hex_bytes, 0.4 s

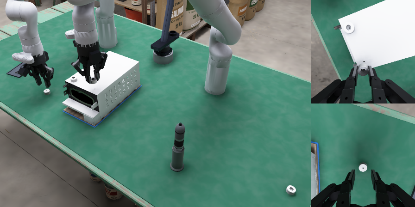R -474 757 1023, 0 100 0, -93 0 37, 38. L -226 631 889, -1 100 0, 78 1 62, 24. Camera 826, 0 65 76, 100 -1 0

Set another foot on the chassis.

7EC7FF86B8008008008CA8037FC86B800800800FEA
